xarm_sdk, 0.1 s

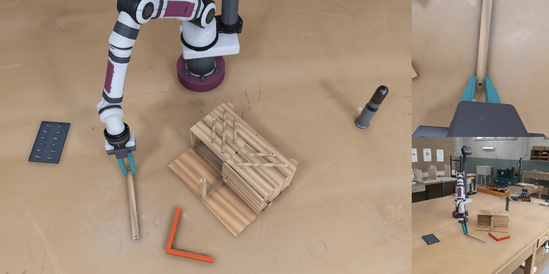R 359 -265 19, 26 2 -97, 6 -100 0, 16. Camera 879 -82 1090, -49 5 -87, 13 99 -1
arm.set_servo_cartesian([358.6, -265.0, 18.6, -180.0, -15.0, 3.3])
arm.set_gripper_position(167)

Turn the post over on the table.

arm.set_servo_cartesian([359.8, -265.2, 31.6, -179.8, -14.0, 3.8])
arm.set_gripper_position(135)
